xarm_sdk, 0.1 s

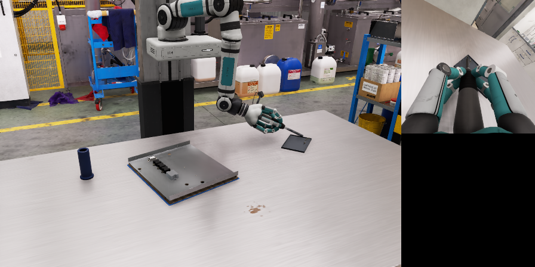R 511 325 63, 48 80 -37, 74 -59 -31, 21, tips 0 -21 146, 20 -3 145, 11 14 145, -9 14 145, -18 -5 146. Base. Camera 1704 -528 650, -85 35 -40, 38 93 0
arm.set_servo_cartesian([510.9, 324.9, 62.9, -139.8, -61.4, 14.9])
arm.set_gripper_position(113)
arm.move_thumb(0.0, -20.7, 145.8)
arm.move_index(19.8, -3.4, 145.0)
arm.move_middle(10.8, 14.1, 145.5)
arm.move_ring(-9.2, 14.4, 145.1)
arm.move_little(-17.8, -5.4, 145.7)
base.move(0.0, 0.0, 0.0)

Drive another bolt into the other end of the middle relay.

arm.set_servo_cartesian([510.9, 329.7, 58.7, -131.5, -56.5, 4.8])
arm.set_gripper_position(117)
arm.move_thumb(3.0, 12.3, 121.7)
arm.move_index(-22.1, -6.9, 116.8)
arm.move_middle(-14.1, -17.9, 108.7)
arm.move_ring(13.0, -16.5, 111.1)
arm.move_little(23.2, 8.9, 102.7)
base.move(0.0, -0.2, 0.0)
